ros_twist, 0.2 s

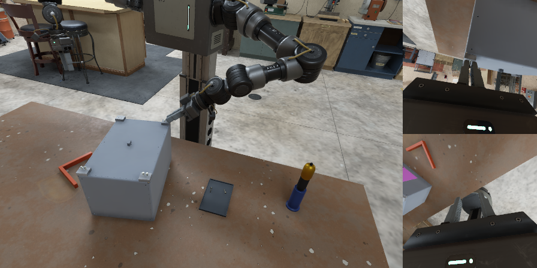R 469 -332 284, 11 21 -97, -19 -96 -23, 39. L 466 215 214, 35 -72 -60, 90 43 1, 6. Base. Camera 1058 660 678, -72 -38 -58, -50 87 5

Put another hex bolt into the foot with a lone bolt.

right_twist: {linear: {x: 0.000, y: 0.000, z: 0.000}, angular: {x: 0.00, y: 0.00, z: 0.00}}
right_gripper: {position: 0.039}
left_twist: {linear: {x: 0.000, y: 0.000, z: 0.000}, angular: {x: -0.02, y: 0.01, z: 0.00}}
left_gripper: {position: 0.000}
cmd_vel: {linear: {x: 0.000, y: 0.000}, angular: {z: 0.00}}
